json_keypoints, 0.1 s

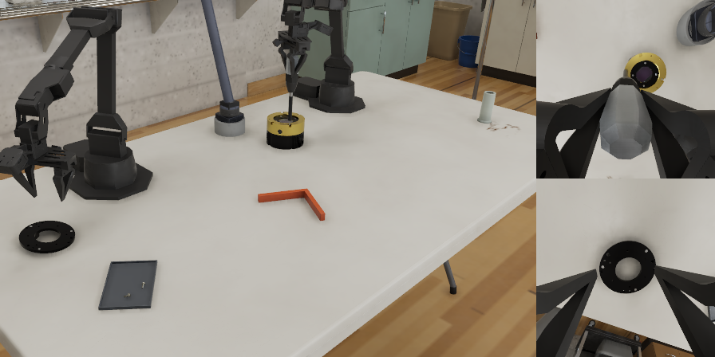R 197 -700 100, 0 0 -100, 86 51 0, 66. L 229 38 241, 1 -1 -100, -92 40 -1, 33. Camera 1310 -1138 703, -63 63 -45, 70 71 2
{"right": {"points": [196.2, -700.2, 219.8, 159.6, -722.0, 99.6, 233.6, -678.1, 99.9]}, "left": {"points": [228.6, 39.9, 361.2, 205.1, 49.0, 240.9, 253.7, 27.6, 241.5]}}

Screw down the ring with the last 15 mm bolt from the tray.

{"right": {"points": [196.2, -700.4, 219.7, 159.7, -722.1, 99.5, 233.6, -678.1, 99.9]}, "left": {"points": [228.7, 40.0, 359.2, 207.0, 48.5, 238.9, 251.6, 28.9, 239.4]}}
